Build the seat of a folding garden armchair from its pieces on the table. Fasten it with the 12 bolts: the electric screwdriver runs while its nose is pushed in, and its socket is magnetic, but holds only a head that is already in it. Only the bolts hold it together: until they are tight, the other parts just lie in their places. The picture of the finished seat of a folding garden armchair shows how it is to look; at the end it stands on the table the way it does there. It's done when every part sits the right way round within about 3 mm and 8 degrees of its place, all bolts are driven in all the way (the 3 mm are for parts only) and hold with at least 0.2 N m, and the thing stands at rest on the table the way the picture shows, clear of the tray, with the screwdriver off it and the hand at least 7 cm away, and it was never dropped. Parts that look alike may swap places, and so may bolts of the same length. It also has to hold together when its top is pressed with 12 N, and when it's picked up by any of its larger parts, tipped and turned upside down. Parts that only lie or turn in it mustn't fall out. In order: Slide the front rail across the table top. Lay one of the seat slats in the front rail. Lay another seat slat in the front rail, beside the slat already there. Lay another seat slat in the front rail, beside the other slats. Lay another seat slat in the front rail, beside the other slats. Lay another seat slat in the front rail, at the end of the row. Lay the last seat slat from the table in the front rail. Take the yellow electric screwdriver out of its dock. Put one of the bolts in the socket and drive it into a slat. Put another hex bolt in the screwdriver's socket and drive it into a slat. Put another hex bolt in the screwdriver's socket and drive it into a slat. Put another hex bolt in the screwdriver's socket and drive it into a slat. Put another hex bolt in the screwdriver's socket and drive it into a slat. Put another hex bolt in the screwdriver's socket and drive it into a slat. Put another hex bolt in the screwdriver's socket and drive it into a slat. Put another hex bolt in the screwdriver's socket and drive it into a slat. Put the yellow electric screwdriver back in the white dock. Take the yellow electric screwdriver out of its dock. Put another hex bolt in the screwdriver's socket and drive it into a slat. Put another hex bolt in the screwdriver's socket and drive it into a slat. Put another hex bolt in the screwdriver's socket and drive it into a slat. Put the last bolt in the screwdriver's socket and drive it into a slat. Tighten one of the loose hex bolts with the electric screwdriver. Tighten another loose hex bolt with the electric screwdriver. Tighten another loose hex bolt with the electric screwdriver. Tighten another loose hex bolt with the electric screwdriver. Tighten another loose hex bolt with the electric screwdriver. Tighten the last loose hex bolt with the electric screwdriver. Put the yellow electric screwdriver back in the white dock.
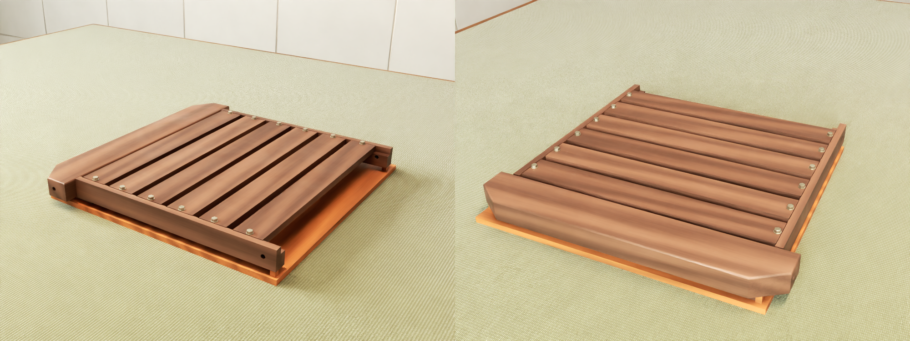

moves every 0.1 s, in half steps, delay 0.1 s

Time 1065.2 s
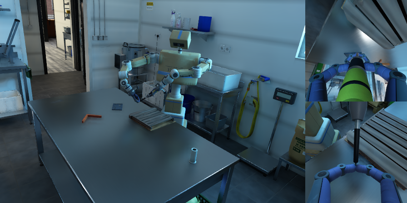C522 R483699745564576492488500401000t500492630i500506630e447626802 L507678743433573513490508401024t500522630i500481630e608617747

Rt500494500i500507500
Rt500496500i500506500
hold
hold
hold
Rt500499500i500501500
